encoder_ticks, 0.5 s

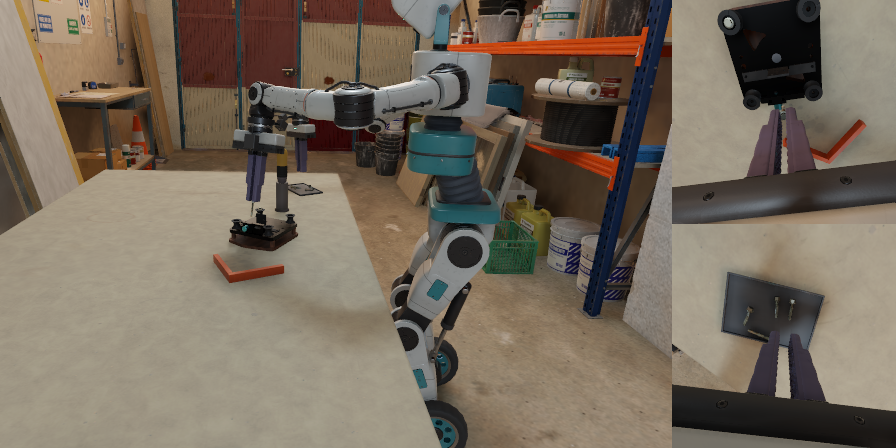R joints 51 30 -37 76 53 -108 159, 531 -266 75, -6 6 -100, 72 -69 -8, 13. L joints 79 50 -81 89 -108 95 -69, 522 351 133, 6 20 -98, -96 28 0, 7. Torso joints 358. Base. Camera 131 1553 491, 13 -94 -32, -99 -15 4
2624,2385,1631,2913,2648,818,3857,13,2946,2621,1131,3059,818,3130,1264,7,358,0,0,2048

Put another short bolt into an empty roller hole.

2580,2357,1585,2942,2584,880,3858,20,2931,2612,1127,3034,820,3116,1255,0,358,0,0,2048
